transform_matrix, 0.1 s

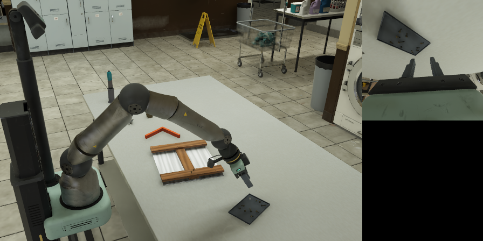R 643 -240 94, 49 -19 -85, 36 93 0, 39. Base. Camera -42 -1151 919, 36 82 -45, 92 -40 0
matrix: -0.798 0.357 0.486 0.643 0.303 0.934 -0.189 -0.240 -0.522 -0.003 -0.853 0.094; gripper: 0.039
base: 0.000 0.000 0.000

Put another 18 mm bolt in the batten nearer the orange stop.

matrix: -0.726 0.282 0.627 0.659 0.217 0.959 -0.180 -0.275 -0.652 0.005 -0.758 0.084
